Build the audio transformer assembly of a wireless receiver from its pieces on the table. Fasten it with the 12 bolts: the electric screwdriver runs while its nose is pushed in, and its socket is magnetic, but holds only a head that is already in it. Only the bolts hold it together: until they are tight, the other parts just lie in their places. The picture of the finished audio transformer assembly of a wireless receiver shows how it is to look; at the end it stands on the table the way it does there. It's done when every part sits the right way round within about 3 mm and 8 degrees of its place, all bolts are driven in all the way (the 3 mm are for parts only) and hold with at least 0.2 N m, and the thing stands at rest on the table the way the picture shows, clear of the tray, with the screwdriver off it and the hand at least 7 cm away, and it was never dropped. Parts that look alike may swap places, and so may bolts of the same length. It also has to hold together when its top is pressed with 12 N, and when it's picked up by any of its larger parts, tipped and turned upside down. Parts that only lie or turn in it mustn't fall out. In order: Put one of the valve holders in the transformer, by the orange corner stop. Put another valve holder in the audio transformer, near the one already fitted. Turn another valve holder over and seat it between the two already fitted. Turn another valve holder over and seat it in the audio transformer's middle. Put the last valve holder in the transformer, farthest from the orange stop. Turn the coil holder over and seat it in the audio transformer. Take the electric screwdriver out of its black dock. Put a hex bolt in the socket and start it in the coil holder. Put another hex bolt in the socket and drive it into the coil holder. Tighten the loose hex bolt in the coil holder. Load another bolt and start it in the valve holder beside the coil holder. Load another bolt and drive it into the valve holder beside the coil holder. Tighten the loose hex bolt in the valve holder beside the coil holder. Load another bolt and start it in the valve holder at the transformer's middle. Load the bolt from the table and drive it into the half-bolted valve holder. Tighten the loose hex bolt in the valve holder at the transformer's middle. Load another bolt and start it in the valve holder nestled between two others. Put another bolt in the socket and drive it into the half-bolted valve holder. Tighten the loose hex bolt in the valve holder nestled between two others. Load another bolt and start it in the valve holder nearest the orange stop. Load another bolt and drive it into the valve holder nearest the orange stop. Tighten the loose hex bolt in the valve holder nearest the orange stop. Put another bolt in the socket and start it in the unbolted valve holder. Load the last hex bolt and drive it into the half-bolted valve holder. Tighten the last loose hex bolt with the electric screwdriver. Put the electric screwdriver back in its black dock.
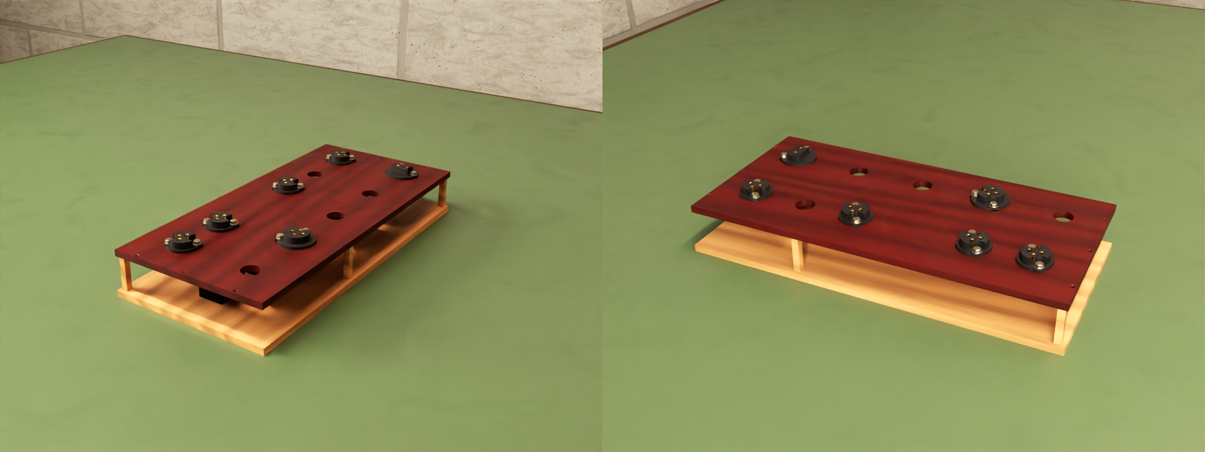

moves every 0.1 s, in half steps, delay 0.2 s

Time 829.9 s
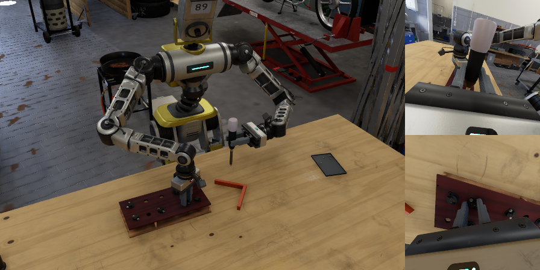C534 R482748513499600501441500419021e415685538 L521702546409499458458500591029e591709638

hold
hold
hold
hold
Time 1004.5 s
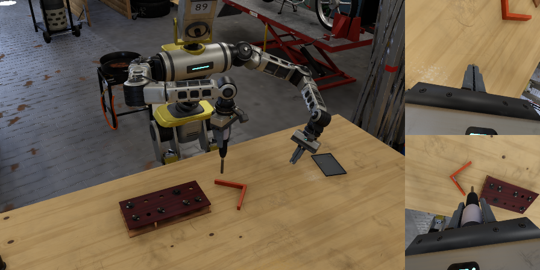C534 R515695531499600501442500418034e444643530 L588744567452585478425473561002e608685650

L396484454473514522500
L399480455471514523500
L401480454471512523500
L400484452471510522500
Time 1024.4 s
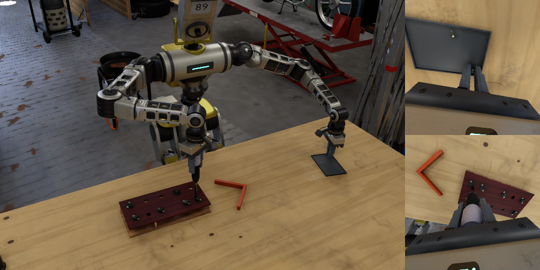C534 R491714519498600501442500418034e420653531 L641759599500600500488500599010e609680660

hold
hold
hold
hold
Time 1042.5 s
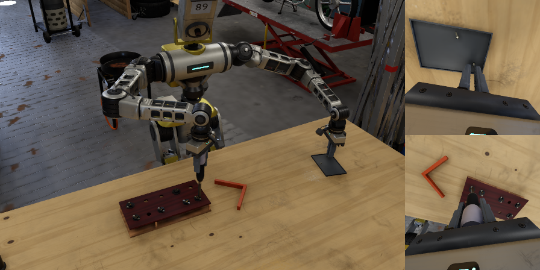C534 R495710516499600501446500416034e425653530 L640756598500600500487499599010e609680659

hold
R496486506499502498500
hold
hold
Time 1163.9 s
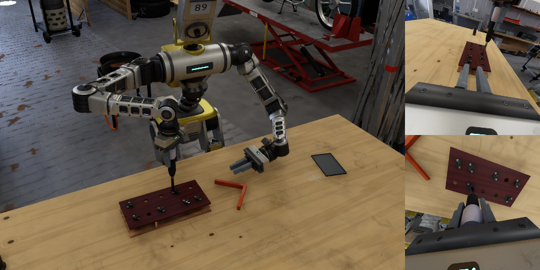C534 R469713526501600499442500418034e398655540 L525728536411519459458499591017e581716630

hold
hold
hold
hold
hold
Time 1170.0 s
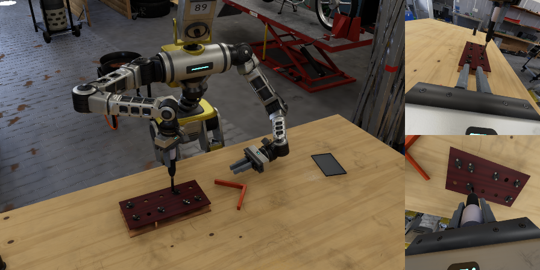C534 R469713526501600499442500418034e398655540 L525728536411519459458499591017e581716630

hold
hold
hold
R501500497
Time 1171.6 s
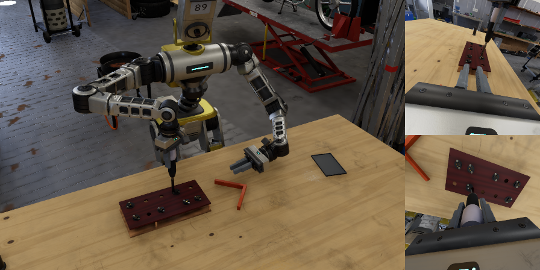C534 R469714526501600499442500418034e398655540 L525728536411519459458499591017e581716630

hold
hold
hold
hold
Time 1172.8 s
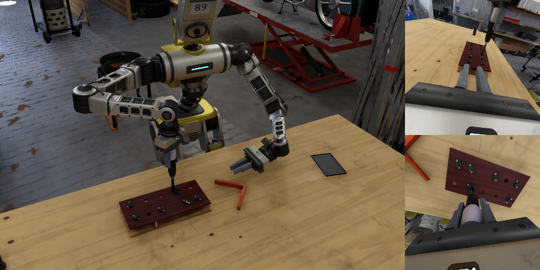C534 R469714526501600499442500418034e398655540 L525728536411519459458499591017e581716630

hold
hold
hold
hold
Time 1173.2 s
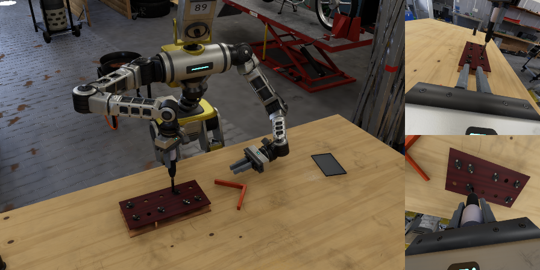C534 R469714526501600499442500418034e398655540 L525728536411519459458499591017e581716630

hold
hold
hold
hold
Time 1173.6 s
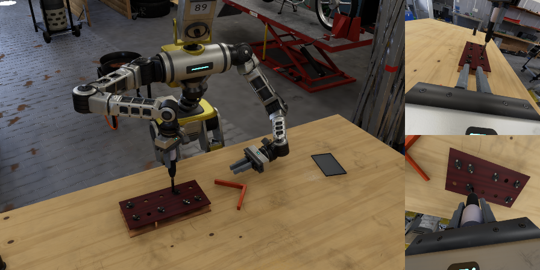C534 R469714526501600499442500418034e398655540 L525728536411519459458499591017e581716630

hold
hold
hold
hold
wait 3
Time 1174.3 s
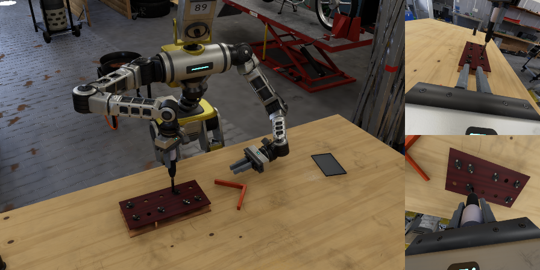C534 R469714526501600499442500418034e398655540 L525728536411519459458499591017e581716630

hold
hold
hold
hold
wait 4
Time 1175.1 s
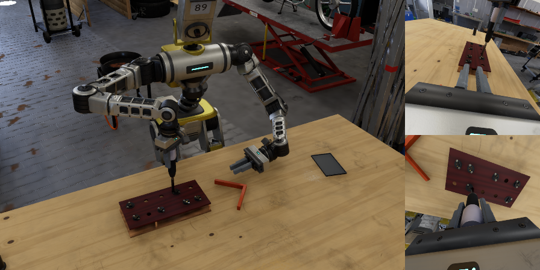C534 R469714526501600499442500418034e398655540 L525728536411519459458499591017e581716630

hold
hold
hold
hold
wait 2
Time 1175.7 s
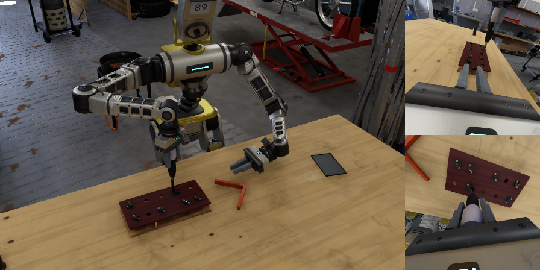C534 R469714526501600499442500418034e398655540 L525728536411519459458499591017e581716630

hold
hold
hold
hold
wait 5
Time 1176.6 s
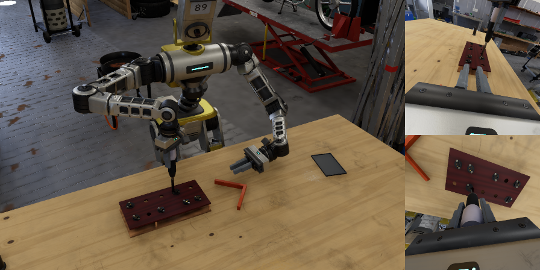C534 R469714526501600499442500418034e398655540 L525728536411519459458499591017e581716630

hold
hold
hold
hold
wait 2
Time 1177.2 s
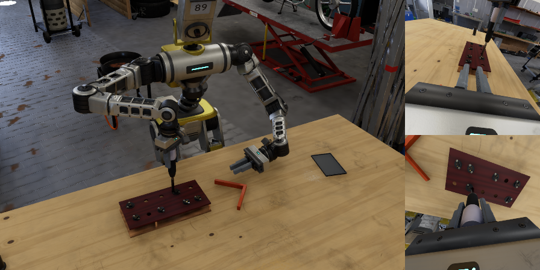C534 R469714526501600499442500418034e398655540 L525728536411519459458499591017e581716630

hold
hold
hold
hold
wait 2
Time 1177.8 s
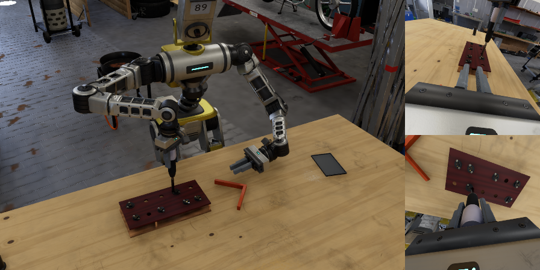C534 R469714526501600499442500418034e398655540 L525728536411519459458499591017e581716630

hold
hold
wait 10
R501500502
R499500503
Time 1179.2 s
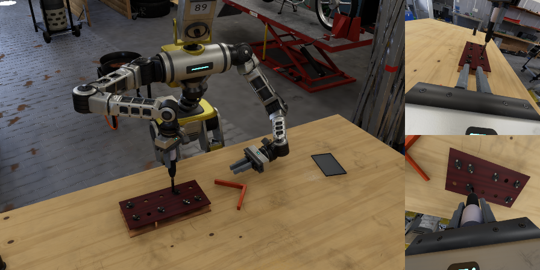C534 R469714526501600499442500418034e398655540 L525728536411519459458499591017e581716630

R499498503
R499498503
R500498504
R500498504
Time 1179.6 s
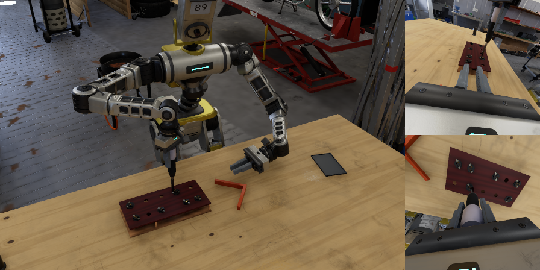C534 R469714526501600499442499418034e398655540 L525728536411519459458499591017e581716630

hold
R501498502
hold
hold
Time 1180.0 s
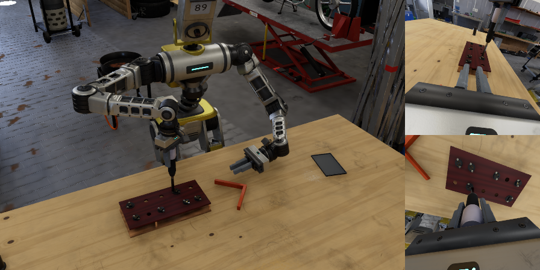C534 R469714527501600499442500418034e398655540 L525728536411519459458499591017e581716630

R500500500
R500504500
R502508499
R502510499
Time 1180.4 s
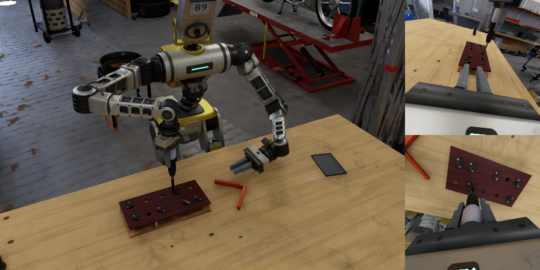C534 R469714527501600499442500418034e398655540 L525728535411519459458499591017e581716630

R502510499
R500498500500500500500
hold
hold
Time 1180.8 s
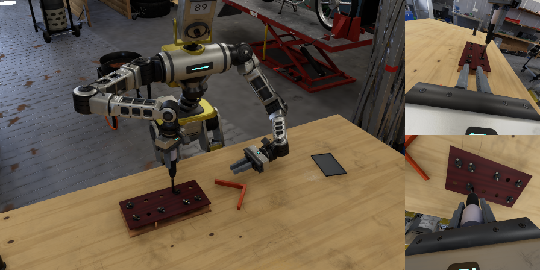C534 R470715527500600499442499418034e398656540 L525728536411519459458499591017e581716630

hold
hold
hold
hold
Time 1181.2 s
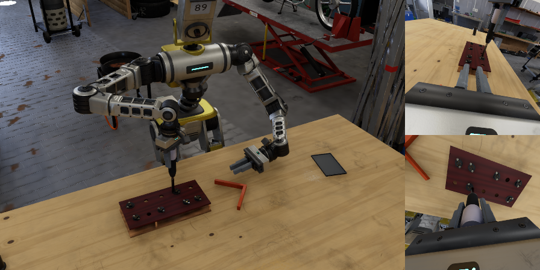C534 R470715527501600499442499418034e398656540 L525728536411519459458499591017e581716630

hold
hold
hold
hold
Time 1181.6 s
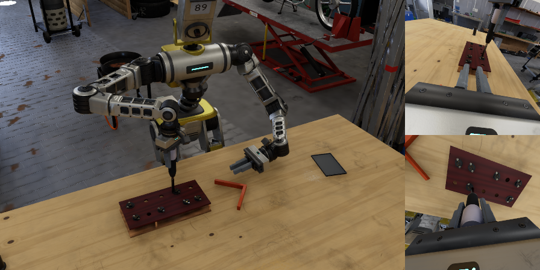C534 R470715527501600499442499418034e398656540 L525728536411519459458499591017e581716630

hold
hold
hold
hold
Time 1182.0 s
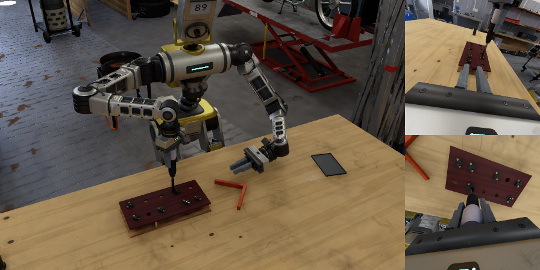C534 R470715527501600499442499418034e398656540 L525728536411519459458499591017e581716630

hold
hold
hold
hold
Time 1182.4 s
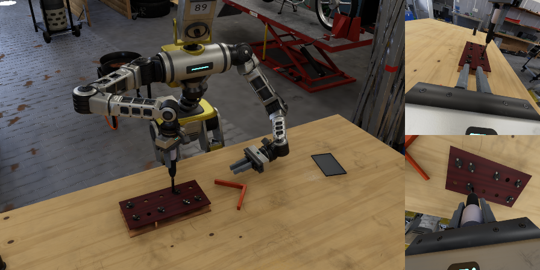C534 R470715527501600499442499418034e398656540 L525728536411519459458499591017e581716630

hold
hold
hold
hold
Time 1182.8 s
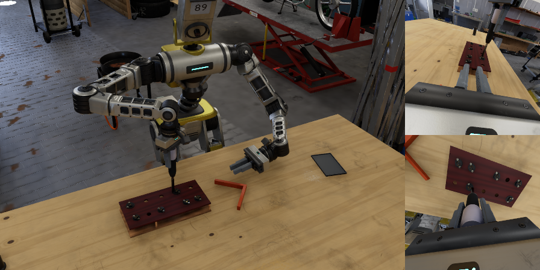C534 R470715527501600499442499418034e398656540 L525728536411519459458499591017e581716630

hold
hold
hold
hold
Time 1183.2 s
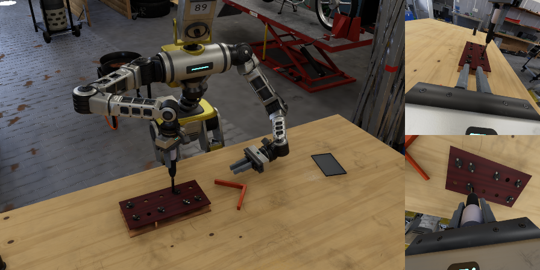C534 R470715527501600499442499418034e398656540 L525728536411519459458499591017e581716630

hold
hold
hold
hold
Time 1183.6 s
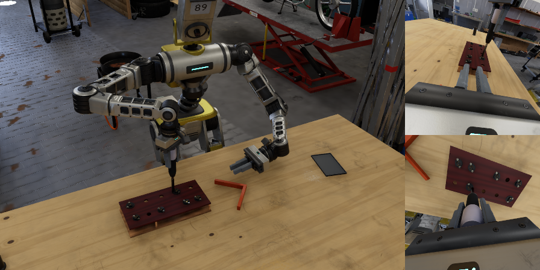C534 R470715527501600499442499418034e398656540 L525728536411519459458499591017e581716630

hold
hold
hold
hold
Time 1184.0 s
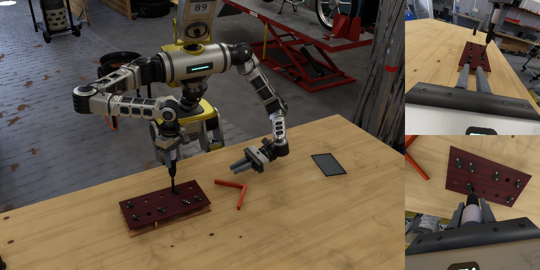C534 R470715527501600499442499418034e398656540 L525728536411519459458499591017e581716630

hold
hold
hold
hold
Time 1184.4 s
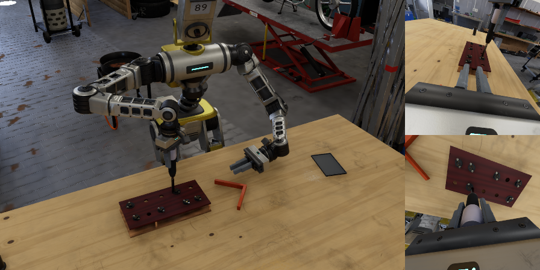C534 R470715527501600499442499418034e398656540 L525728536411519459458499591017e581716630

hold
hold
hold
hold
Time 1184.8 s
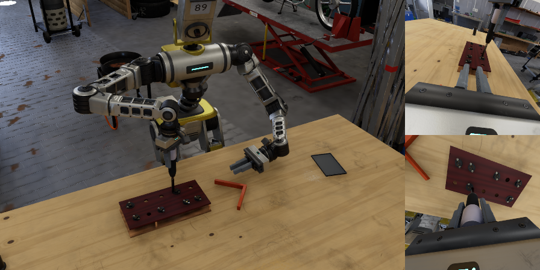C534 R470715527501600499442499418034e398656540 L525728536411519459458499591017e581716630

hold
hold
hold
hold
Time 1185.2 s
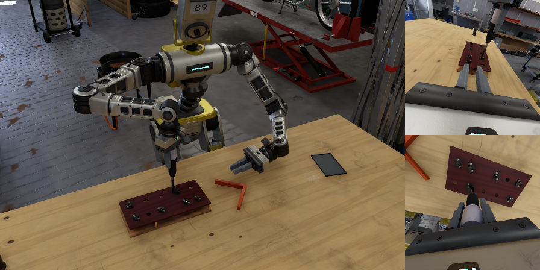C534 R470715527501600499442499418034e398656540 L525728536411519459458499591017e581716630

hold
hold
hold
hold
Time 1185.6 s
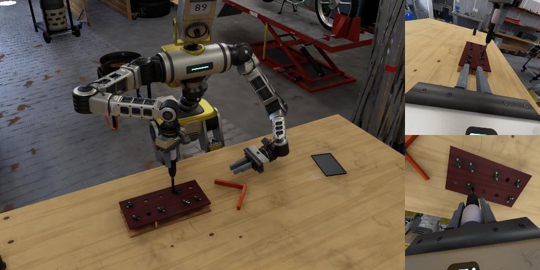C534 R470715527501600499442499418034e398656540 L525728536411519459458499591017e581716630

hold
hold
hold
hold
hold
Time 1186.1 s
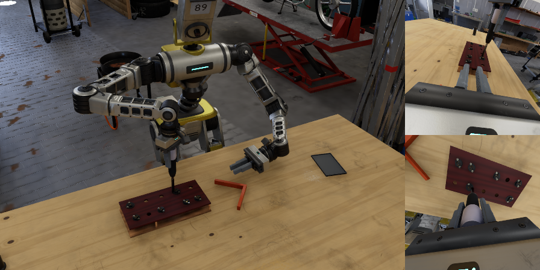C534 R470715527501600499442499418034e398656540 L525728536411519459458499591017e581716630

hold
hold
hold
hold
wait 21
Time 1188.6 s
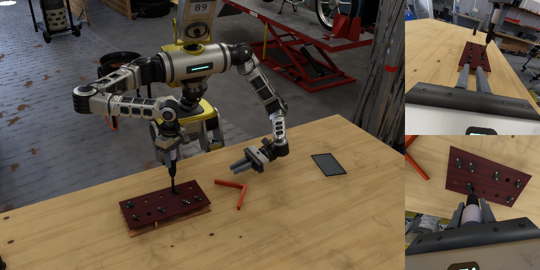C534 R470715527501600499442499418034e398656540 L525728536411519459458499591017e581716630

hold
R500502500
R499508503
R499512503
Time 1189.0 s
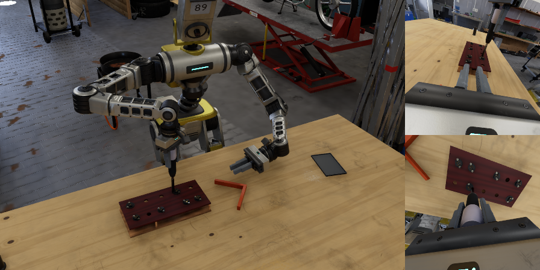C534 R470715527501600499442499418034e398656540 L525728536411519459458499591017e581716630

R498516501502500499500
R497516499
hold
hold
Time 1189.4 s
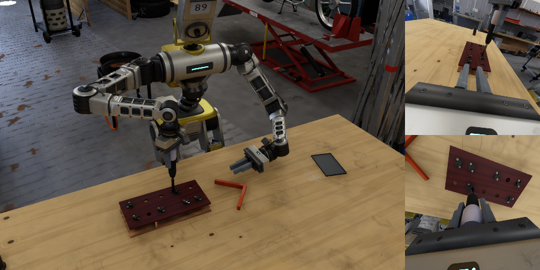C534 R470716527501600498442499418034e398656540 L525728536411519459458499591017e581716630

R500514500
hold
hold
R497514499
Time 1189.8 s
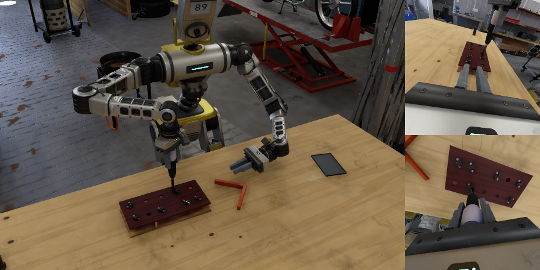C534 R469716527501600499442499418034e398656540 L525728536411519459458499591017e581716630

hold
R498514501
R498514501
hold
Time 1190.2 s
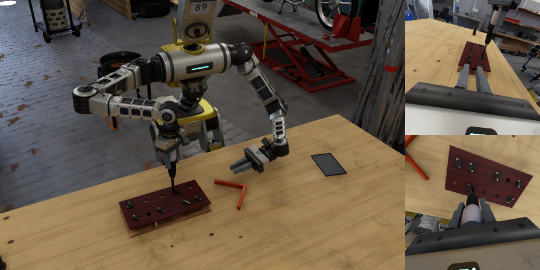C534 R469716527501600499442500418034e398656540 L525728536411519459458499591017e581716630

R498514501
R500514500
hold
hold
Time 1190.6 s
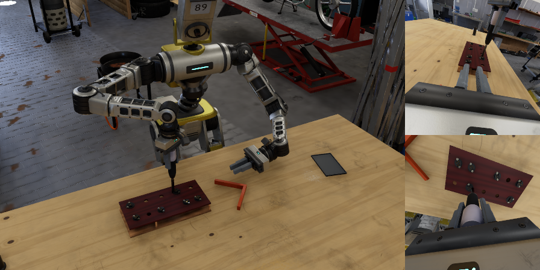C534 R469716527501600499442500418034e398656540 L525728536411519459458499591017e581716630

hold
R498514501
hold
R498514501
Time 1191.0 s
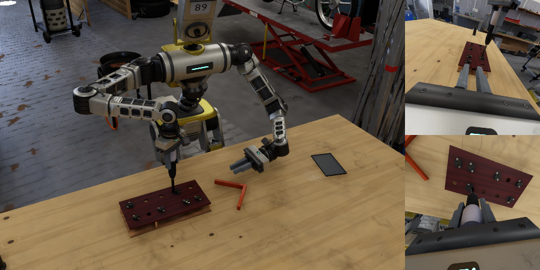C534 R469716527501600499442499418034e398656540 L525728536411519459458499591017e581716630

hold
R498516501
hold
hold
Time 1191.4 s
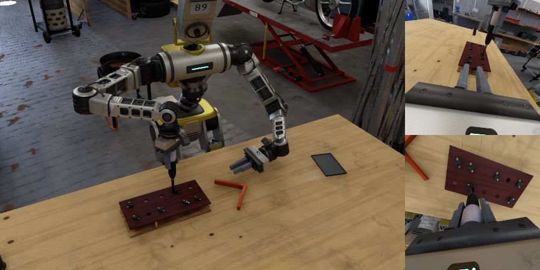C534 R469716527501600499442499418034e398656540 L525728536411519459458499591017e581716630

hold
hold
R498516501
hold
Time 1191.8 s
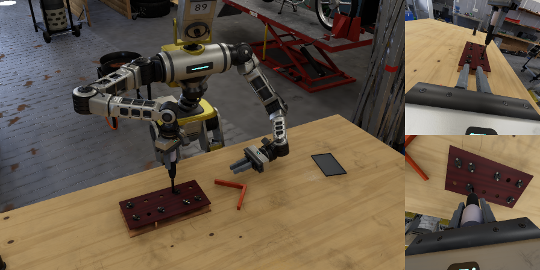C534 R469716527501600499442499418034e398657540 L525728536411519459458499591017e581716630

hold
hold
hold
hold
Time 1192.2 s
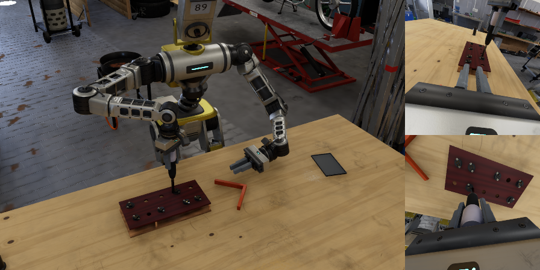C534 R469716527501600499442499418034e398657540 L525728536411519459458499591017e581716630

hold
hold
hold
hold
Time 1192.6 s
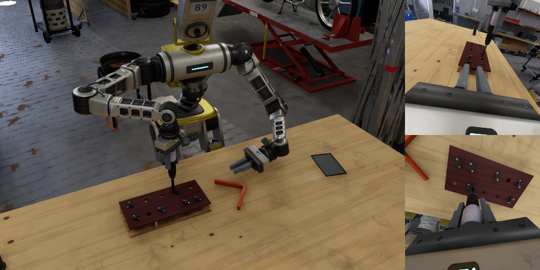C534 R469716527501600499442500418034e398657540 L525728536411519459458499591017e581716630

hold
R498512501
R498504501500498500500
R498496501500494500500
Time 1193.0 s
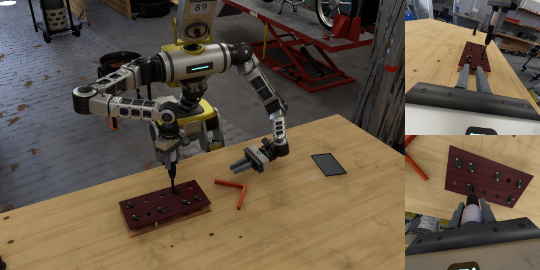C534 R469716527501600499442500418034e398657540 L525728536411519459458499591017e581716630

R500492500501492502500
R500492500501492502500
R500486500
R500478500500498500500
